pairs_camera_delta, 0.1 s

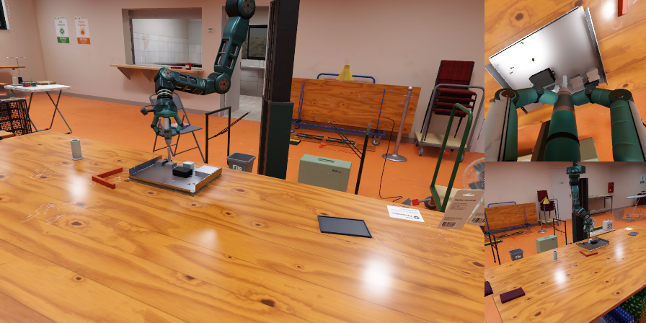R -303 -96 1228, -1 94 34, -21 -34 92, 24, tips 0 -21 135, 16 9 134, -19 11 134. Base. Camera 494, 5 -94 -34

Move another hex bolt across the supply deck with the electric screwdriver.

position x=+33 y=+16 z=-37 rotation rx=-0.3 ry=+0.0 rz=-0.1 grip=-15 thumb thumb_x=+0 thumb_y=+11 thumb_z=-7 index index_x=-12 index_y=-3 index_z=-7 middle middle_x=+20 middle_y=-8 middle_z=-18 | base forward=+0 left=+0 turn_left=+0.0
